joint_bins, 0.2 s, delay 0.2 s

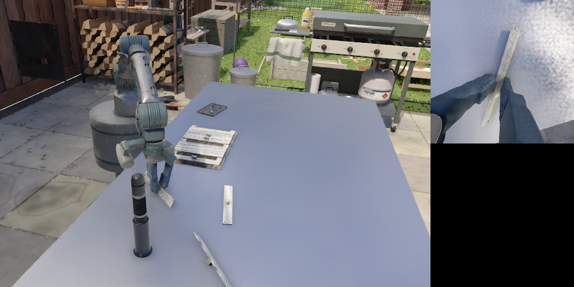R joints 57 55 58 0 67 163, 422 -604 18, 0 0 -100, -64 -77 0, 15. Torso joints 6. Base. Camera 823 -1482 668, -21 87 -45, 97 25 4

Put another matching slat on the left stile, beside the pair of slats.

128 127 129 128 127 128 24 128 128 128 128
